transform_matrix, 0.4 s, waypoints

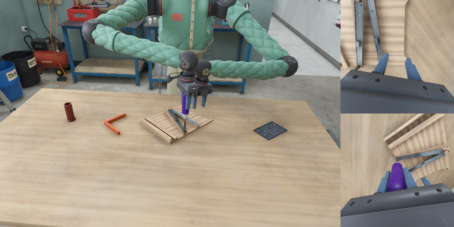R 778 49 179, 1 -2 -100, -86 -50 0, 34. L 623 114 89, -1 -4 -100, -53 85 -3, 46. Base. Camera 1798 80 760, -85 -9 -53, -10 99 0
right matrix: 0.503 -0.864 0.009 0.778 -0.864 -0.503 -0.017 0.049 0.019 0.001 -1.000 0.179; gripper: 0.034
left matrix: -0.847 -0.531 -0.011 0.623 -0.530 0.847 -0.043 0.114 0.032 -0.031 -0.999 0.089; gripper: 0.046
base: 0.000 0.000 0.000

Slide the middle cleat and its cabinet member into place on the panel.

right matrix: 0.503 -0.864 0.010 0.777 -0.864 -0.503 -0.020 0.049 0.023 0.001 -1.000 0.177; gripper: 0.000
left matrix: -0.861 -0.509 -0.017 0.617 -0.507 0.859 -0.071 -0.043 0.051 -0.052 -0.997 0.074
